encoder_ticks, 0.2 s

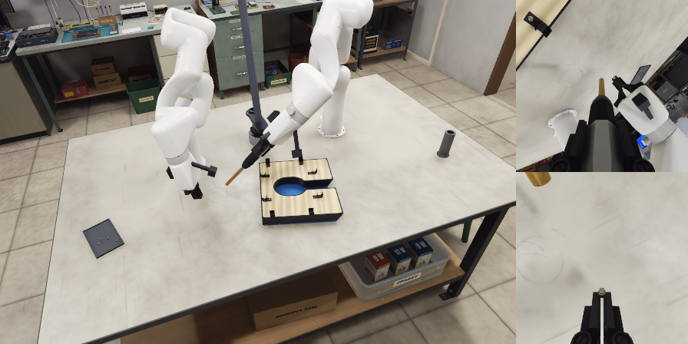R joints -51 -33 43 161 45 50 -106, 358 -349 109, 9 18 -98, 89 -46 0, 3. L joints 10 4 32 120 54 45 35, 398 -116 255, -14 -69 -71, 53 -66 54, 29. Camera 1276 -384 923, -74 21 -64, 32 95 -6
1471,1677,2542,3883,2564,2617,841,3,2165,2091,2417,3413,2667,2560,2446,29

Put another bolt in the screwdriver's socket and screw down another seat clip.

1525,1739,2481,3875,2622,2637,687,3,2172,2102,2421,3414,2675,2543,2442,1
